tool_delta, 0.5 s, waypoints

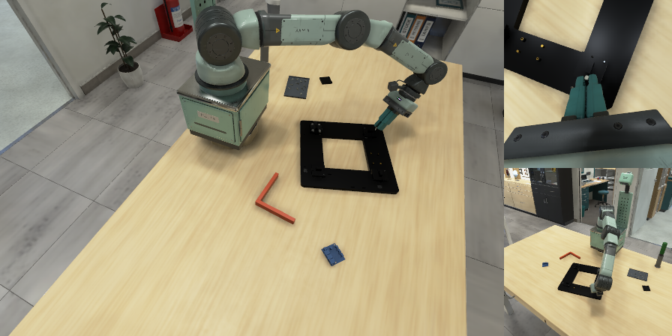R 460 693 729, -48 84 -25, -41 3 91, 6. Camera 743, -1 79 61, 100 1 0

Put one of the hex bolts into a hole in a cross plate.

R496500503503488503497
